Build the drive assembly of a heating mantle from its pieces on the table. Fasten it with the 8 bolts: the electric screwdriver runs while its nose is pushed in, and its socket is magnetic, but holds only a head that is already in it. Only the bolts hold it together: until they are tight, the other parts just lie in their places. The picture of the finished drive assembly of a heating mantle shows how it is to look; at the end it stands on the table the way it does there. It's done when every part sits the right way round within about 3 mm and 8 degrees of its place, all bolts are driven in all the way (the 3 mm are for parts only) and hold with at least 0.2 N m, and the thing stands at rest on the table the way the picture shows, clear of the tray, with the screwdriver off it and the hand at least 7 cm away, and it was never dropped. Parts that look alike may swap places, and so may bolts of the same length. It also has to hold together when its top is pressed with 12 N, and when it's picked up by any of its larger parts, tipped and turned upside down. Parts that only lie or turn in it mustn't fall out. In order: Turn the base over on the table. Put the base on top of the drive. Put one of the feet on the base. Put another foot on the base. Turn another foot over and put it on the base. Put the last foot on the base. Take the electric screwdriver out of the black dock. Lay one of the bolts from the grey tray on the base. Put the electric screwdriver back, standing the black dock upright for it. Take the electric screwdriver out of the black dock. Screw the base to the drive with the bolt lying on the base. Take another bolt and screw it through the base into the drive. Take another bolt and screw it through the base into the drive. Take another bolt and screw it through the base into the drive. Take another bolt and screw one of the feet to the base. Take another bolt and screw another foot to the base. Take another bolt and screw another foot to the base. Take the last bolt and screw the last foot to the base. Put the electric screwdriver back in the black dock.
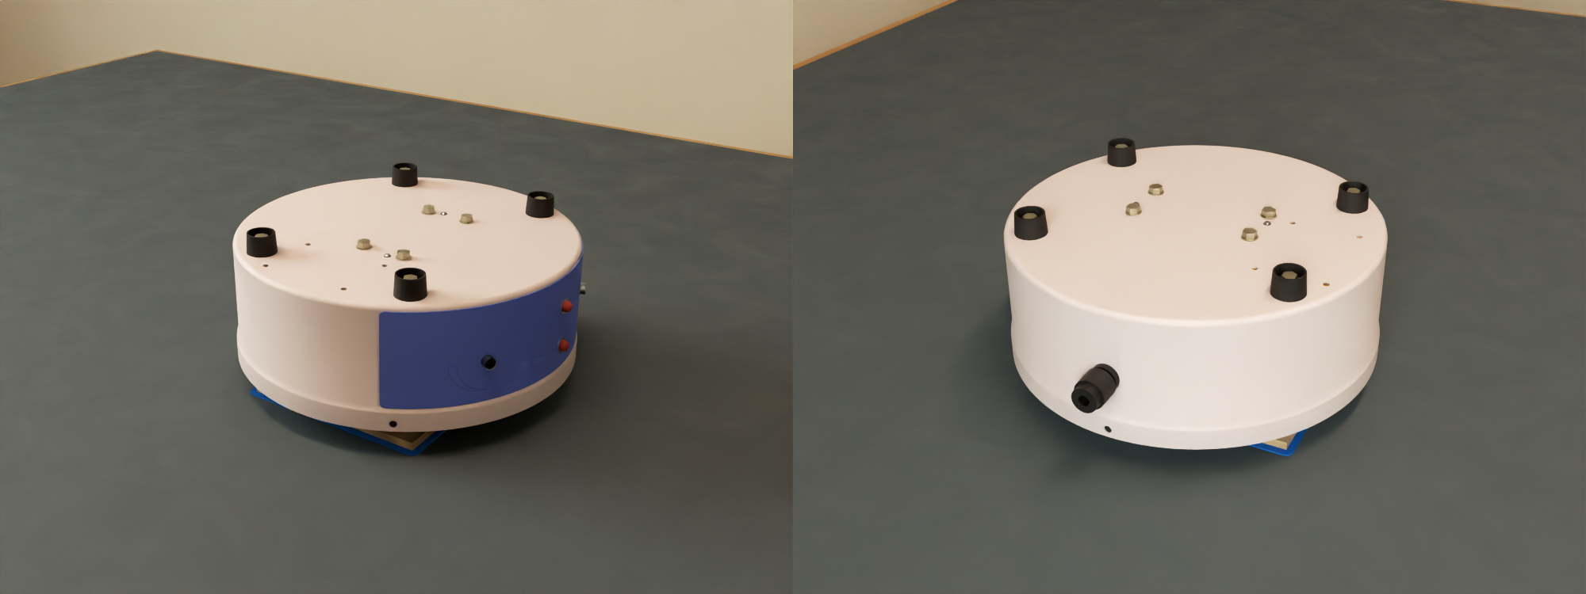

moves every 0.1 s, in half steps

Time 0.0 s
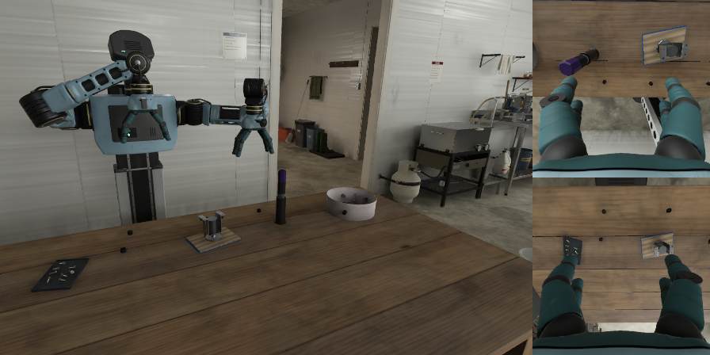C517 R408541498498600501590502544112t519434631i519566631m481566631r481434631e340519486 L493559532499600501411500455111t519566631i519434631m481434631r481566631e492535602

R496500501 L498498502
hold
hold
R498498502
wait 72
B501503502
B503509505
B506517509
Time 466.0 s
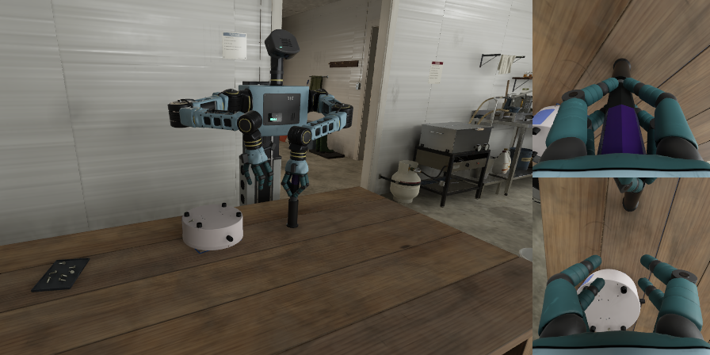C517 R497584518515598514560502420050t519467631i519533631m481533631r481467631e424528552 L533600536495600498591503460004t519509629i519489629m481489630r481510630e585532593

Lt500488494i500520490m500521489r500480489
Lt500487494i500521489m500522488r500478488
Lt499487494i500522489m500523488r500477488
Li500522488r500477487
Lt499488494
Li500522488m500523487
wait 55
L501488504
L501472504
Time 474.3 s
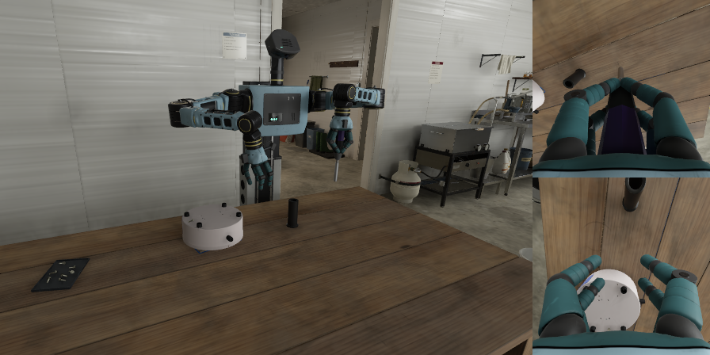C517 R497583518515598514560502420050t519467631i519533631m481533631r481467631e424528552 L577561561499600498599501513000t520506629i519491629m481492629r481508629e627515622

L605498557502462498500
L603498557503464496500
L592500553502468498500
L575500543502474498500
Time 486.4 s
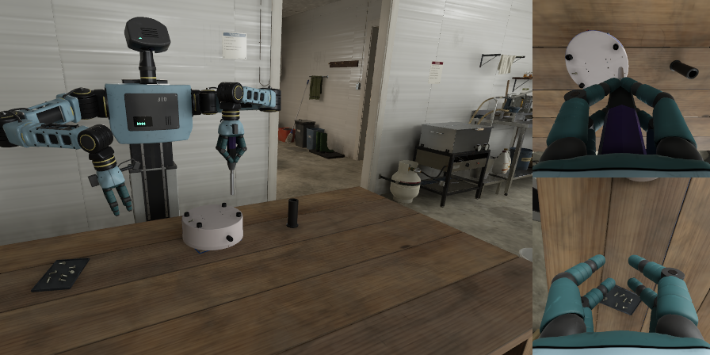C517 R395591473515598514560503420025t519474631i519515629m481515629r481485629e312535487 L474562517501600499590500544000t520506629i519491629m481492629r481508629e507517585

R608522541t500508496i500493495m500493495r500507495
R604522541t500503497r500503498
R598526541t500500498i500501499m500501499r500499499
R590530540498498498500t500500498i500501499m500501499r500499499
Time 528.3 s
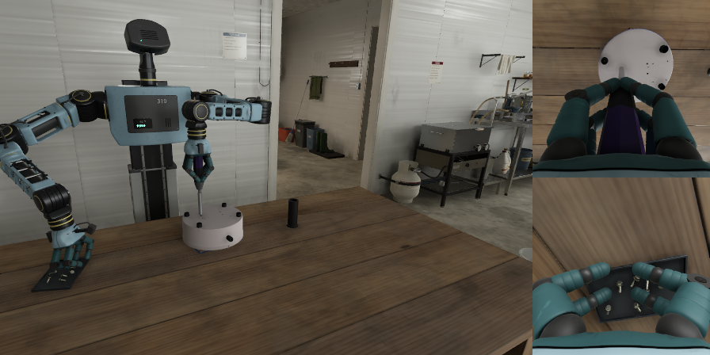C517 R365631454520598502499502400024t519480609i519520609m481520609r481480609e299547497 L447576504500600499589500545000t520505628i519492629m481493629r481507629e496526562

hold
L502498502
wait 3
R497504504t500505500i500495500m500495500r500505500 L499502504
R493512505498502500500 L499504504
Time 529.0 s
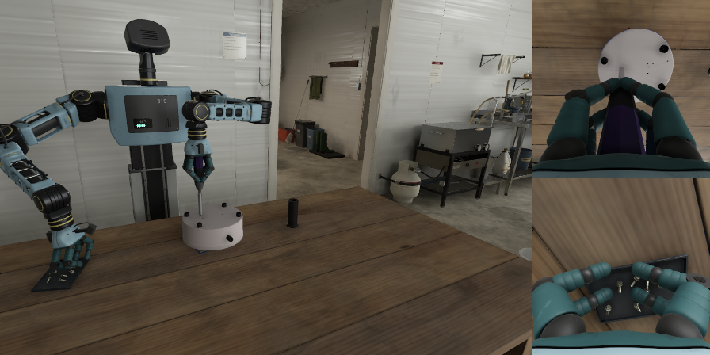C517 R364631454520598502499502400020t519482609i519518609m481518609r481482609e299547497 L447576504500600499589500545000t520505628i519492629m481493629r481507629e497526562

R493518507498504500500t500505500i500495500m500495500r500505500
R493518505t500505500i500495500m500495500r500505500 L500506502
R497514504t500501500i500499500m500499500r500501500
Rt500503498i500497498m500496498r500504498 L502506502
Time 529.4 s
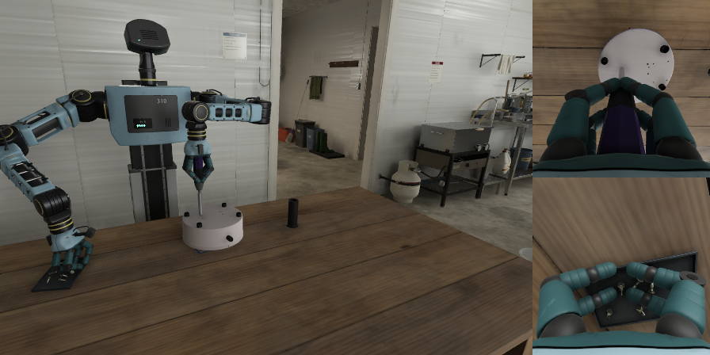C517 R363634455521598500497501400010t519487609i519513609m481513609r481486609e299548497 L447576504500600499589500545000t520505628i519492629m481493629r481507629e496526562

Rt500504497i500494496m500494496r500506496
Rt500506496i500492495m500492495r500508495 L502506502
Rt500503498i500495497m500495497r500505497
Rt500503499i500496498m500496498r500504498
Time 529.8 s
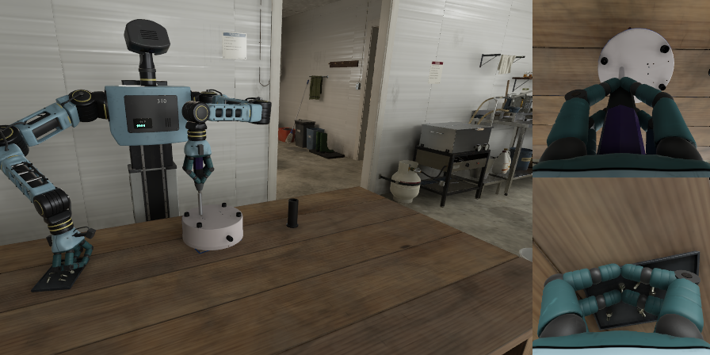C517 R363635455521598501497501400000t519492606i519507605m481507605r481493605e299548497 L447577504500600499589500545000t520505628i519492629m481493629r481507629e497526562

Rt500502500i500497500m500497500r500503500
Rt500502500i500497500 L502506502
Rt500503499i500497499m500496499r500504499
Rt500503499i500497499
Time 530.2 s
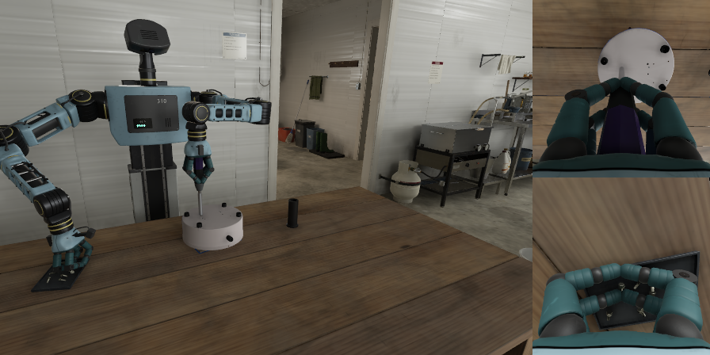C517 R363634455521598500497501400000t519493606i519506605m481506606r481494606e299548497 L447577504500600499589500545000t520505628i519492629m481493629r481507629e496526562

Ri500496499m500496498r500504498
hold
L500506502
Rt500503499
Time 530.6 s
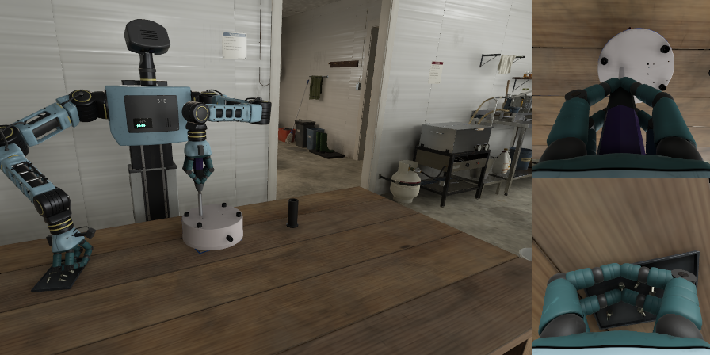C517 R363634455521598500497501400000t519493607i519505606m481506606r481494606e299548497 L447577504500600499589500545000t520505628i519492629m481494629r481507629e496526562

hold
hold
L501506504
hold
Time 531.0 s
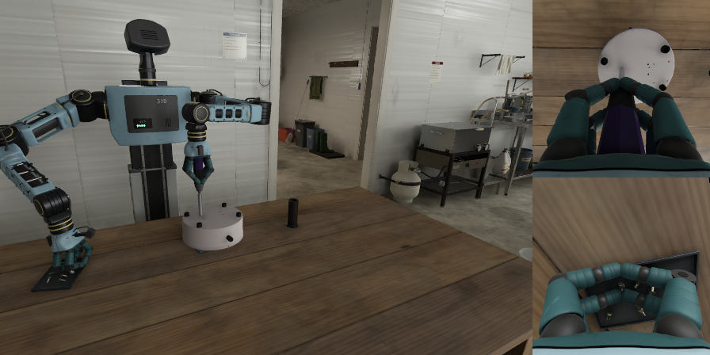C517 R363634455520598500497501400000t519494608i519505607m481506606r481494606e299548497 L447577504500600499589500545000t520505628i519492629m481494629r481507629e496526562

hold
Rt500504497i500495496m500495496r500505496e501516506
R502490502t500506495i500492493m500491493r500509493 L502506502
R502482502i500491493
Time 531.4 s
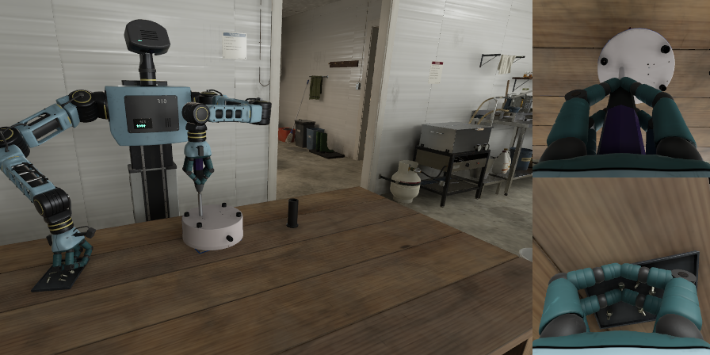C517 R363634455520598501497501400000t519494607i519505606m481506606r481494606e299550498 L447578504500600499589500545000t520505628i519492629m481494629r481507629e497527562

R500476500t500507495i500490493m500489493r500511493
R500478500
hold
Rm500489491r500511491 L502506502
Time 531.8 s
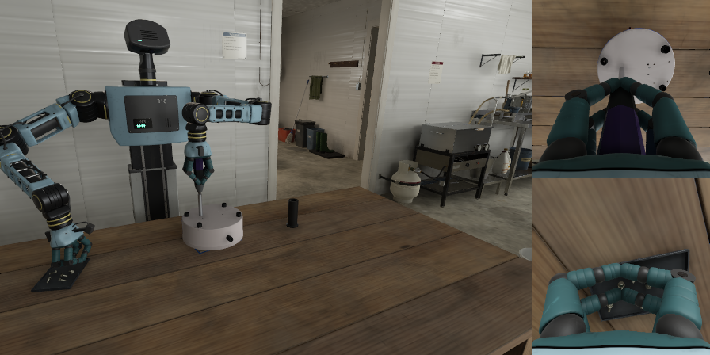C517 R363631455521598500497501400000t519495607i519505606m481505608r481494608e297549498 L447578504500600499589500545000t520505628i519492629m481494629r481507629e497527562

hold
R502498502
hold
L500506502
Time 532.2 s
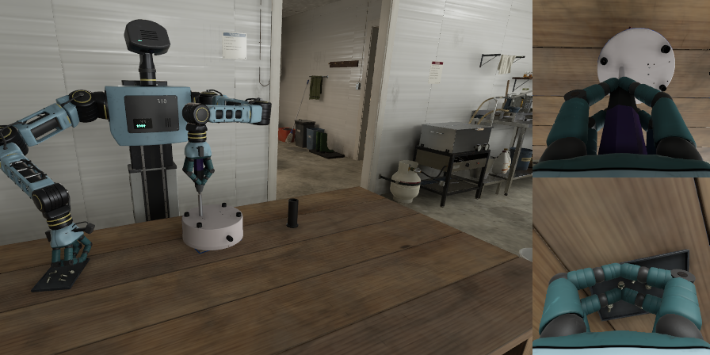C517 R363631455521598500497501400000t519495607i519505606m481505608r481494608e297549498 L447578504500600499589501545000t521503628i519491630m481496628r481509630e497527562

L499506504
hold
hold
L502506502
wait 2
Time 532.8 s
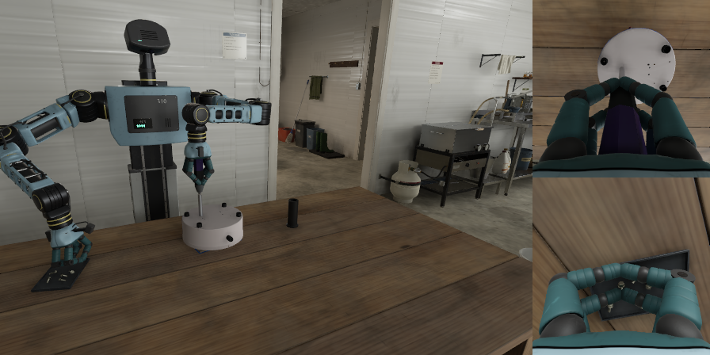C517 R363631455521598500497501400000t519495607i519505606m481505608r481494608e297549498 L447578504500600499589501545000t521504628i519491629m481496629r481508630e496527562

hold
hold
L501506504
hold
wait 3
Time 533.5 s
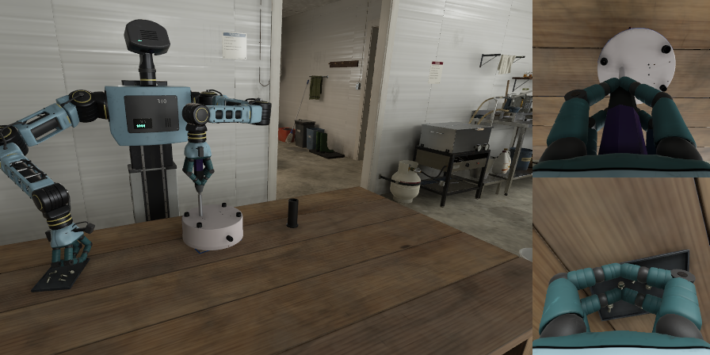C517 R363631455521598500497501400000t519495607i519505606m481505608r481494608e297549498 L447578504500600498589501545000t521504628i519491629m481495629r481508630e497527562

L502506502
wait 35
L501504504
L501500504
L501498504
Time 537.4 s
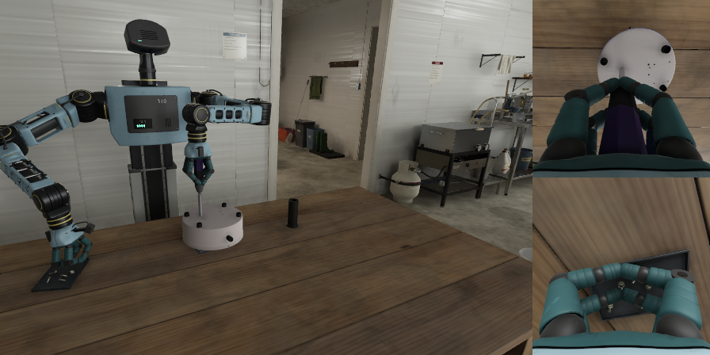C517 R363631455521598500497501400000t519495607i519505606m481505608r481494608e297549498 L447578504500600498589501545000t521504628i519491629m481495629r481508630e497527562

L504500503
Lt498494497i500516492m500512493r500483491
L502502502t498504501i500503498m500499499r500497498
Lt498511503i500494502m500490502r500507501
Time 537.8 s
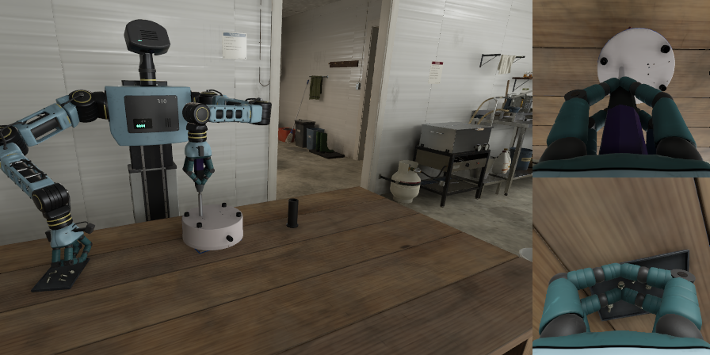C517 R363631455521598500497501400000t519495607i519505606m481505608r481494608e297549498 L448578504500600499589501545000t521505628i519491629m481494629r481509630e497527563

Lt498512503i500492502m500489502r500508501
Lt498512503i500491503m500488503r500509502
Lt498510502i500491502m500487503r500509502
Lt499503501i500493502m500489503r500503501
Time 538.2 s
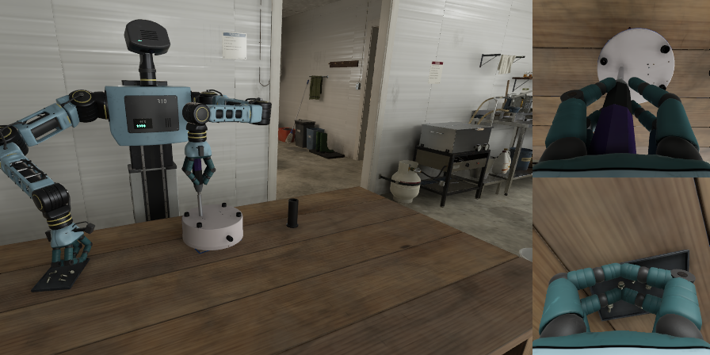C517 R363630455521598500497501400000t519495607i519505606m481505608r481494608e297549498 L448578504500600499589501545017t519518631i519484631m481487630r481517631e497527562

L502504502500498500500t500499500i500495501m500490502r500499500
L501504504500490500500t500497499
L501502506500482500500m500490502
L500502508500476500500
